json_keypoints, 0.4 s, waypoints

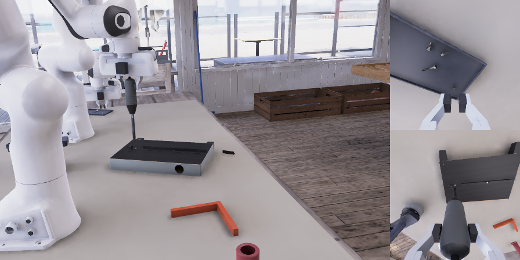R 294 15 265, 0 0 -100, 85 -53 0, 38. L 161 698 42, 0 0 -100, 100 -3 0, 11. Camera 260 -1189 486, 19 93 -31, 98 -21 -4
{"right": {"points": [293.8, 15.2, 384.7, 269.1, 30.3, 264.7, 318.0, -0.3, 264.7]}, "left": {"points": [161.1, 698.1, 162.2, 176.8, 697.9, 42.2, 145.9, 698.7, 42.2]}}

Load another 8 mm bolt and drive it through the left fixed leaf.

{"right": {"points": [293.9, 15.1, 385.8, 285.2, 20.1, 265.9, 302.1, 9.5, 265.8]}, "left": {"points": [161.3, 698.0, 158.9, 177.0, 697.8, 39.0, 146.0, 698.6, 38.9]}}
